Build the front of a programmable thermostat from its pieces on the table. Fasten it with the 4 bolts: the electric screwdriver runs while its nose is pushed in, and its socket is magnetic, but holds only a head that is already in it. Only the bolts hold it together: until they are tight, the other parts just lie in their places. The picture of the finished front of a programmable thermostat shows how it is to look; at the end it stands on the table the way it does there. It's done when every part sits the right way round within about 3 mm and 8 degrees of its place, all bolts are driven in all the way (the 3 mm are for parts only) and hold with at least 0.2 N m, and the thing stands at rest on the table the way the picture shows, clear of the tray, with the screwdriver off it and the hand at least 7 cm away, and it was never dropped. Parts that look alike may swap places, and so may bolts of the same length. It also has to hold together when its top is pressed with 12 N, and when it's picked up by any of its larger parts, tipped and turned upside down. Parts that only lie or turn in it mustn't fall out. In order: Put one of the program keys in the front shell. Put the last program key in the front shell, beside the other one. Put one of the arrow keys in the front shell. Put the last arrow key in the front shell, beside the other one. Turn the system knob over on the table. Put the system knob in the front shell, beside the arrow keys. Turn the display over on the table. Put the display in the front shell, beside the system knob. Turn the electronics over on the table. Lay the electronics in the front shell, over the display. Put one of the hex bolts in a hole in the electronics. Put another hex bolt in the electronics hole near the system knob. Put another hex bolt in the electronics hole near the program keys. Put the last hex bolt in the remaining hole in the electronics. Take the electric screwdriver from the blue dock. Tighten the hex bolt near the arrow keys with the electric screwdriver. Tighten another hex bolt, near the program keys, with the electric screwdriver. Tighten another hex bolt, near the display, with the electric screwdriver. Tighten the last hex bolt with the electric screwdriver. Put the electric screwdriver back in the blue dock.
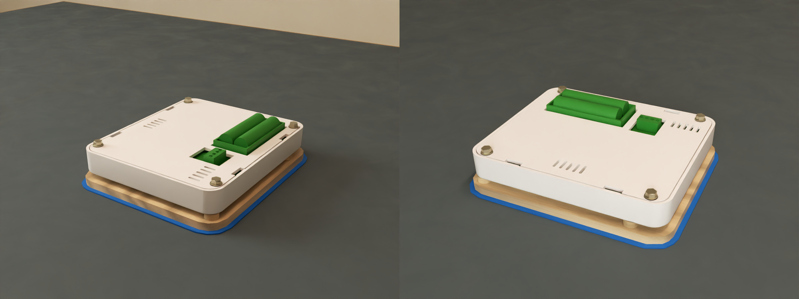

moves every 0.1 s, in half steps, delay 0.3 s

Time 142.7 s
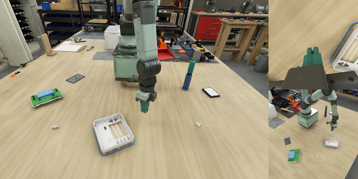C534 R513616375499600502439501421003e501482401

R412502488499572502500
R412502488497572500500
R422512492497562500500
R437530496499548502500
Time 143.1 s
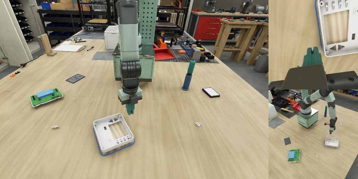C534 R495616372500600502407501463003e492482401

R460540499499530502500
R484542500500514500500
R500530500
hold
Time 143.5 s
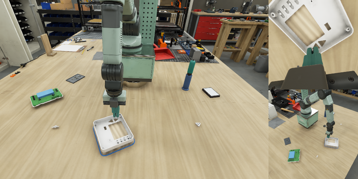C534 R480620370500600501400500504003e484484400

R500502500
hold
R500500500
hold
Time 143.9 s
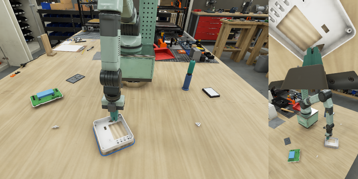C534 R479625370500600501400500507003e482490396

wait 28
R500502500
R502506501
R502510501
R502510501
R500508500
R500506500
hold
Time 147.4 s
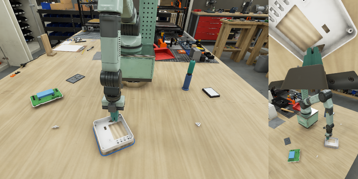C534 R479626370500600501400500507003e482490396

hold
R498500499
R497502498
hold
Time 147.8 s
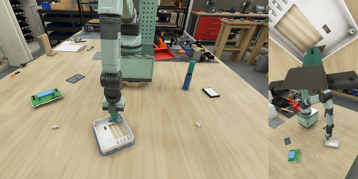C534 R479628370500600501400500507003e482491395

R498502499
R500504500
R500506500
hold
hold
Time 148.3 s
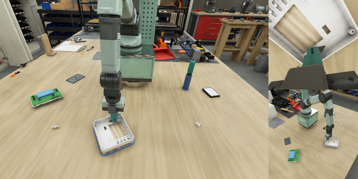C534 R479628370501600501400501507003e482492395

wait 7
R500502500499500502515
R498500499499500502506
hold
hold
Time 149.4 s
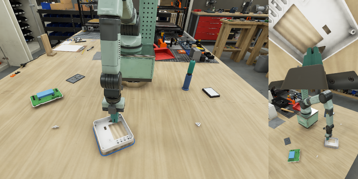C534 R479629370500600501400500507003e482492395

hold
hold
hold
hold
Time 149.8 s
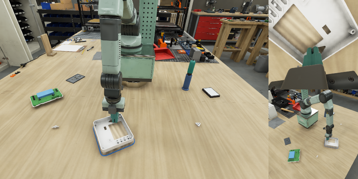C534 R479629370500600500400500507003e483492395

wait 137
R500496500
R500480503
R504460501500502500500
R523448490498514499500
R545450479501530498513
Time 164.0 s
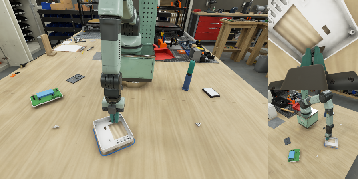C534 R479628370500600500400500507009e483492395

R571468469500548500500
R591488463500562500500
R603498464500566500500
R609498469500566500500
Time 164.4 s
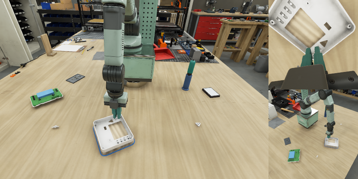C534 R484619368500600500401500517009e487485399

R610500478500566500500
R603500483500564500500
R610502488500566500500
R607504494500564500500
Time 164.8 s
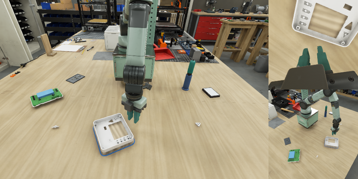C534 R505617361500600500420500560022e508486399

R614502502498562499500
R612500507498560499500
R610500513500562500500
R605500520500560500500
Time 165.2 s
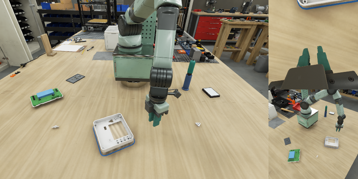C534 R527617358500600501456499590022e529491403

R607502527500560500500
R606502531500560500500
R607500537500560500500
R601502537500556500500
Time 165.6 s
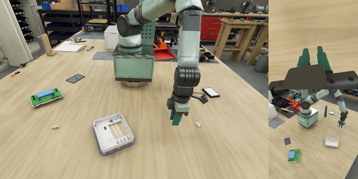C534 R551617361500600500500500600022e547495412

R583522533500546500500
R560542525498534499500
R530548514498518499500
R512542507500506500500
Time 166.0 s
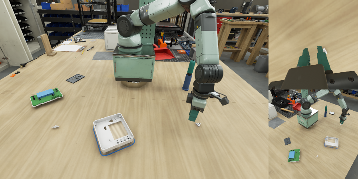C534 R573618368500600501541499591022e561501424

R502524501500502500500
hold
hold
hold
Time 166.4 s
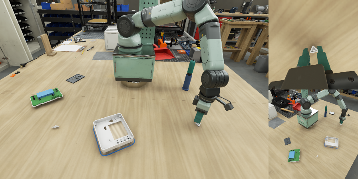C534 R581627372500600501555500583022e567509427

hold
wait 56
R500506500500500500494
R500516500
R499522502
